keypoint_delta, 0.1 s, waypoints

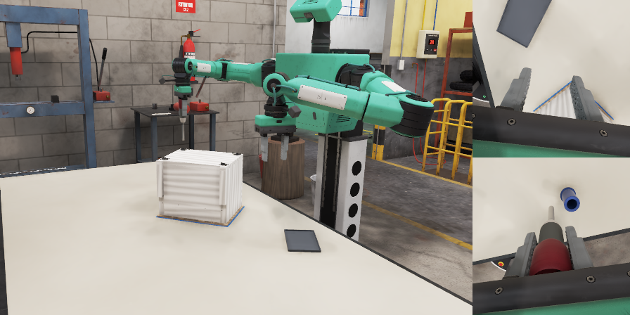R -236 273 1945, 0 100 -1, -41 1 91, 36. L 117 297 1234, 0 100 0, -95 0 -32, 50. Base. Camera 559, 0 24 97, 100 -2 0

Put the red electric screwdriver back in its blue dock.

R499528543489501506505501492 L501501498500499503500499503 B500500500
